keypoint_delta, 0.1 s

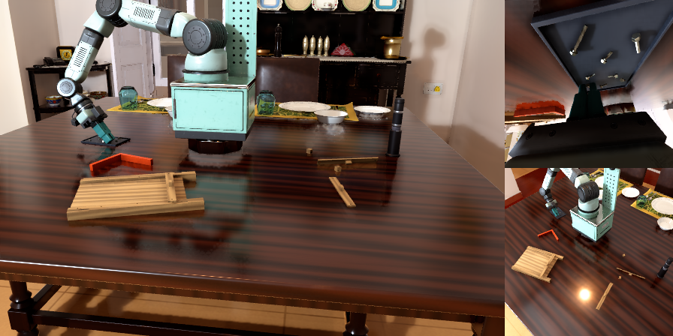R -516 408 1479, 61 77 -19, 29 0 96, 6. Camera 429, 0 33 94, 100 -1 0

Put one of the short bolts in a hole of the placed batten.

R501492498501500507498500495
